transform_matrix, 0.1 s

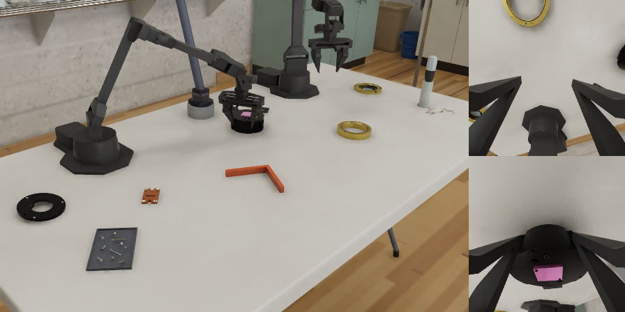R 220 -3 39, -11 22 -97, -90 -43 1, 66. L 329 307 190, -2 1 -100, -53 -85 0, 66. Camera 1310 -1138 703, -63 63 -45, 70 71 2
right matrix: 0.412 -0.904 -0.112 0.220 -0.876 -0.427 0.224 -0.003 -0.250 0.006 -0.968 0.039; gripper: 0.066
left matrix: 0.850 -0.527 -0.023 0.329 -0.527 -0.850 0.009 0.307 -0.024 0.005 -1.000 0.190; gripper: 0.066

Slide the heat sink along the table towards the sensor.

right matrix: 0.414 -0.903 -0.112 0.212 -0.875 -0.429 0.223 0.011 -0.250 0.006 -0.968 0.039
left matrix: 0.850 -0.526 -0.024 0.329 -0.526 -0.850 0.009 0.307 -0.025 0.005 -1.000 0.190
